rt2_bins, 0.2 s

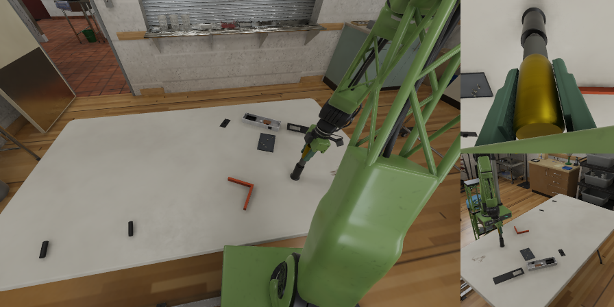R 540 -116 163, 2 15 -99, -100 2 -2, 35. Base. Head 2 48. Camera 19 197 747, 67 2 -74, 3 -100 0

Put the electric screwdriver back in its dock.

0 128 128 128 128 128 128 255 128 128 128 128 128
